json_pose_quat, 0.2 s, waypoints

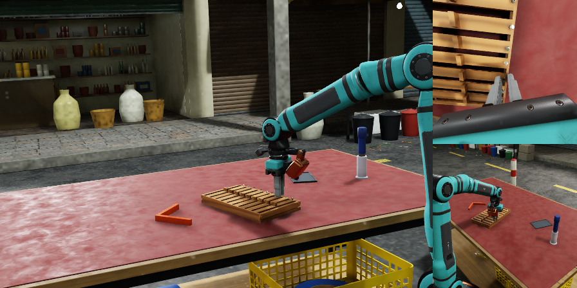R 627 131 44, 0 0 -100, 44 -90 0, 14. Base. Camera -666 1140 532, 85 -50 -19, -52 -85 -5
{"arm": {"position": [0.627, 0.131, 0.044], "rotation": [0.002, -0.975, -0.224, 0.000], "gripper": 0.014}, "base": [0.000, 0.000, 0.000]}

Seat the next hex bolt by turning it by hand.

{"arm": {"position": [0.627, 0.131, 0.052], "rotation": [0.002, -0.944, -0.329, 0.001]}}
